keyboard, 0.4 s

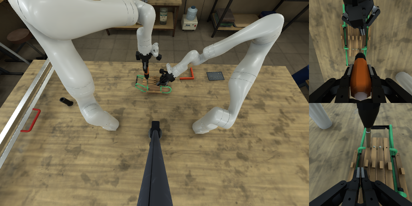R 38 703 486, -71 69 -15, -9 12 99, 1. L -57 544 499, -3 100 0, -3 0 -100, 33. Camera 803, 0 91 41, 100 0 0

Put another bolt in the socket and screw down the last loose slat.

R> d1 r12 z5 L> d1 r22 w1 x10
